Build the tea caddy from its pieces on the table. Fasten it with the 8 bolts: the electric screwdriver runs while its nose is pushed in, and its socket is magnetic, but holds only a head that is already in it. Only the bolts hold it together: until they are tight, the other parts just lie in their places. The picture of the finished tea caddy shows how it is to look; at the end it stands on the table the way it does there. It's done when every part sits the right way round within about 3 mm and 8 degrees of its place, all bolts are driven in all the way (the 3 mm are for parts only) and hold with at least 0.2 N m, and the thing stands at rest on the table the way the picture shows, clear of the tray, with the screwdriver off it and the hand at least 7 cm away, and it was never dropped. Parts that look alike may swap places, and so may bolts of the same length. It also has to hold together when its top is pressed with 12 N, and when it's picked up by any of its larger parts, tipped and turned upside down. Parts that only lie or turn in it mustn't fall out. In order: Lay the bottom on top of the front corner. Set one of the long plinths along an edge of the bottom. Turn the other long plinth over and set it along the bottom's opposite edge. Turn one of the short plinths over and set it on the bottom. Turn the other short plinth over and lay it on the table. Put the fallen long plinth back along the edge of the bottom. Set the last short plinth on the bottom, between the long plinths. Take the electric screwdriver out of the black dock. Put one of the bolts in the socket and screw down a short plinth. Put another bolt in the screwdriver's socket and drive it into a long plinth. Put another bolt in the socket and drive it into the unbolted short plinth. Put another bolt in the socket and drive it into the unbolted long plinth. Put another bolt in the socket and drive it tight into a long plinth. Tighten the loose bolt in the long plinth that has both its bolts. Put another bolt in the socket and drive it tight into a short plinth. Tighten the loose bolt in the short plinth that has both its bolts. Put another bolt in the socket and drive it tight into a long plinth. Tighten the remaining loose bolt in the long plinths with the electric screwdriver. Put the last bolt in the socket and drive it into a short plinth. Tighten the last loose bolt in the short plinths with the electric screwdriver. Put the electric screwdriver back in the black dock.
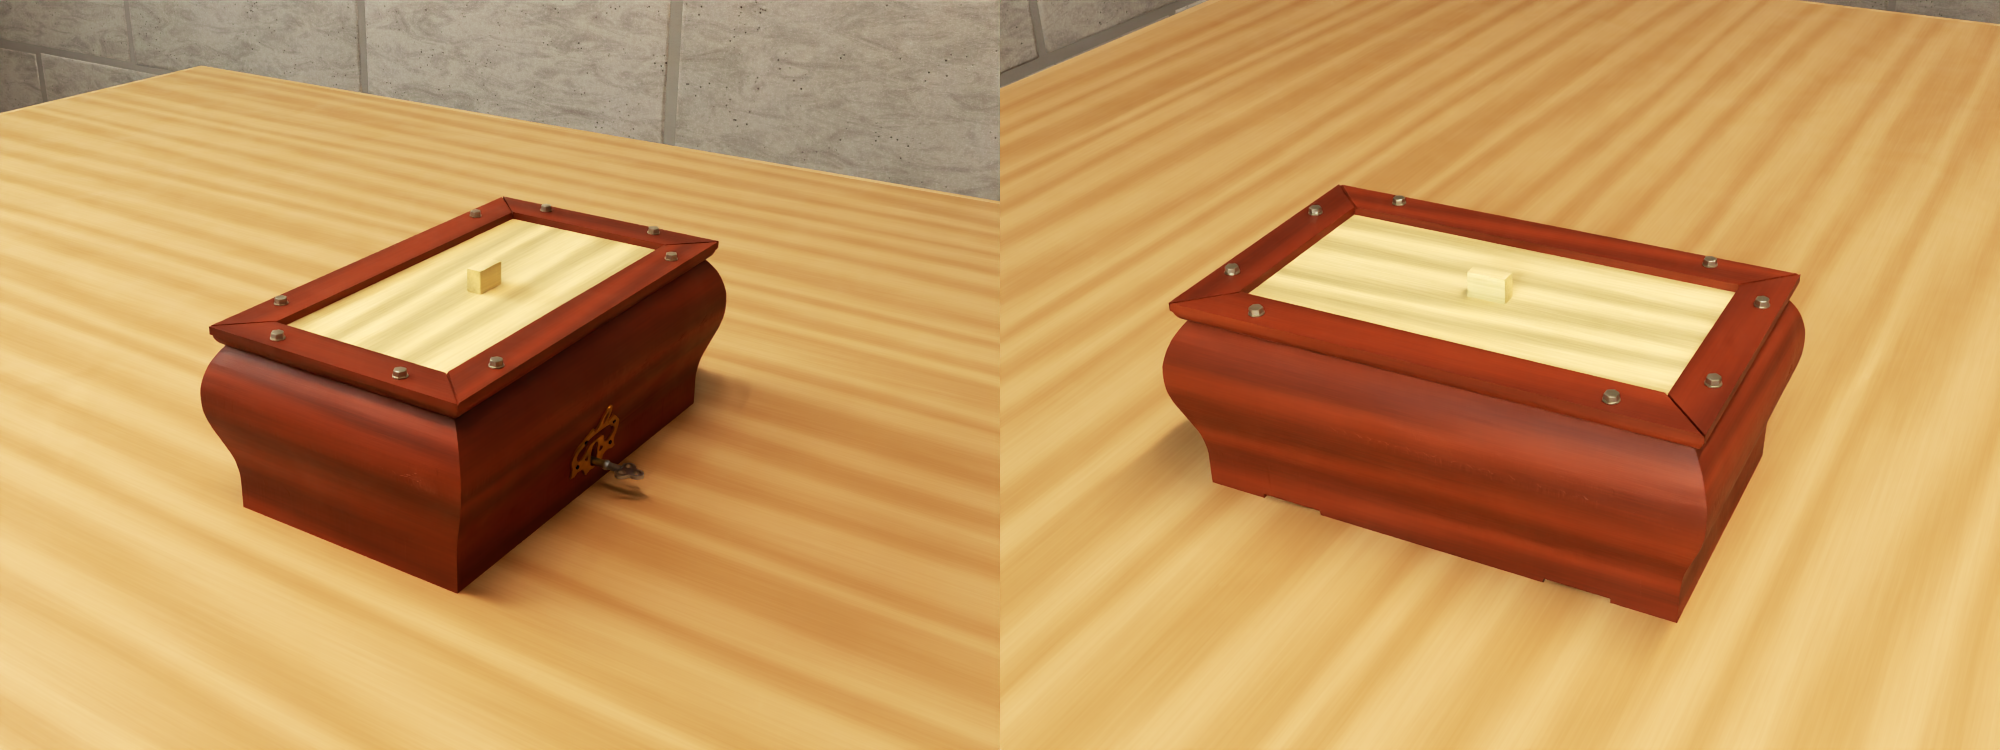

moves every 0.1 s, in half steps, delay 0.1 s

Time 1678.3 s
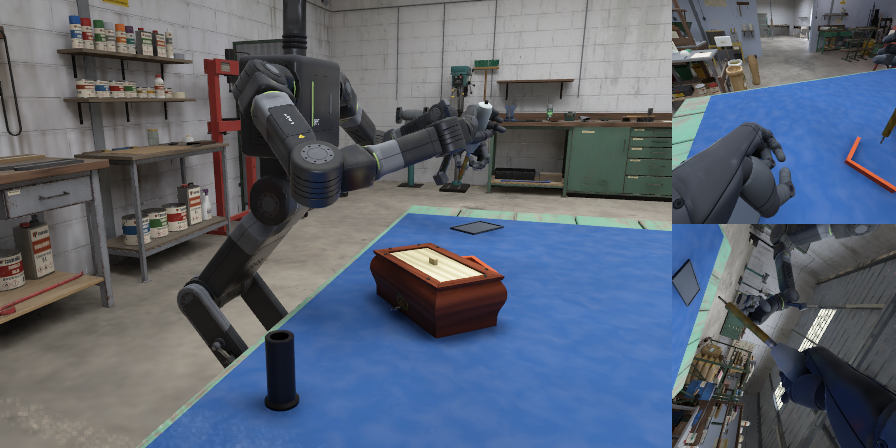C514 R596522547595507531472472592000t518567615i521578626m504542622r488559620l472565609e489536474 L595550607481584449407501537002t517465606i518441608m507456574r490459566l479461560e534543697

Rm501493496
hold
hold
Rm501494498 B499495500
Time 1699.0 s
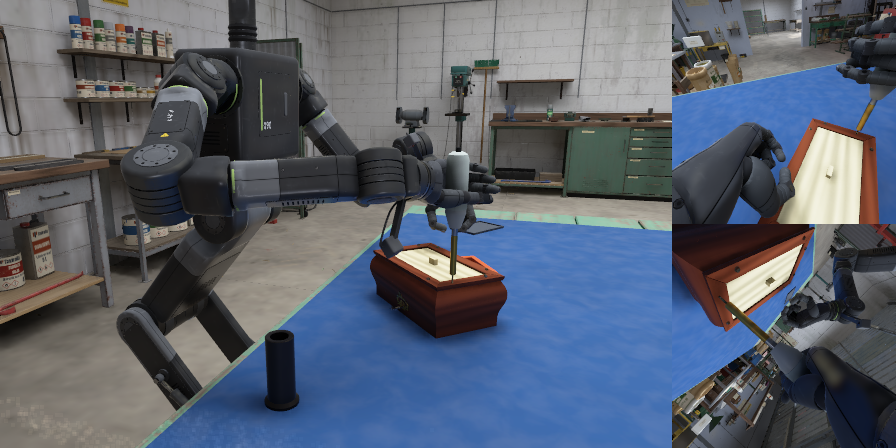C514 R563541447600506505494519598000t518566616i521578626m504542622r488559620l472564609e438531422 L556567495483588455407501536002t517465606i518441608m507456574r490459566l479461560e520561597

hold
hold
hold
hold
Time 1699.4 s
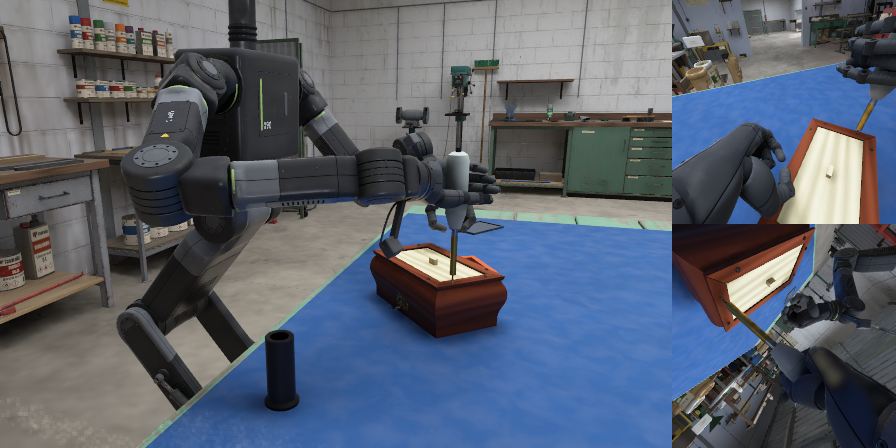C514 R563541447600506505494519598000t518566616i521578626m504542622r488559620l472564609e438531422 L556567495483588455407500536002t517465606i518441608m507456574r490459566l479461560e520561597

hold
hold
hold
hold
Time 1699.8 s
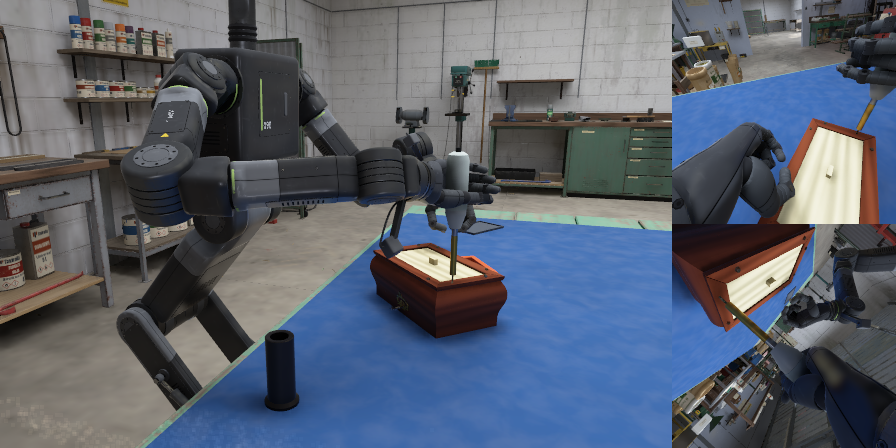C514 R563541447600506505494519598000t518566616i521578626m504542622r488559620l472564609e438531422 L556567495483588455407501536002t517465606i518441608m507456574r490459566l479461560e520561597

hold
hold
hold
hold
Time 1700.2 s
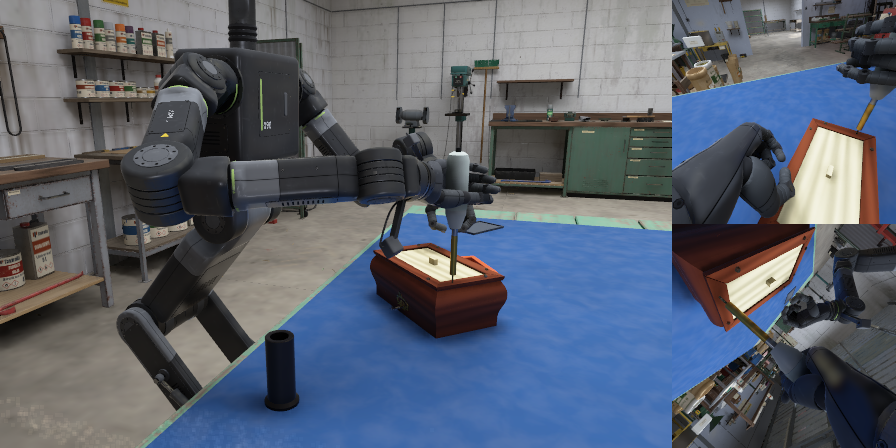C514 R563541447600506505494519598000t518566616i521578626m504542622r488559620l472564609e438531422 L556567495483588455407501536002t517465606i518441608m507456574r490459566l479461560e520561597

hold
Rl499500500
hold
hold
hold
Rl501500500
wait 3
